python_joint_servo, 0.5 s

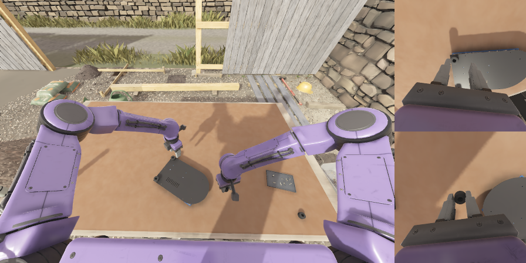R joints 107 27 40 122 -77 -60 86, 337 -134 94, -8 -7 -99, -31 95 -4, 27. L joints 106 19 40 88 -52 -56 -157, 521 134 111, 0 0 -100, -71 -71 0, 44. Torso joints 821. Base. Camera 127 1 773, 64 1 -77, 2 -100 0
right.servo_j([1.862, 0.478, 0.707, 2.126, -1.351, -1.045, 1.495])
right.gripper.move(0.027)
left.servo_j([1.854, 0.335, 0.701, 1.535, -0.911, -0.984, -2.741])
left.gripper.move(0.044)
torso.move(0.821)
base.move(0.000, 0.000, 0.000)

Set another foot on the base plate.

right.servo_j([1.766, 0.191, 0.829, 1.814, -1.235, -1.005, 1.742])
right.gripper.move(0.018)
left.servo_j([1.864, 0.338, 0.700, 1.544, -0.908, -0.986, -2.731])
torso.move(0.818)
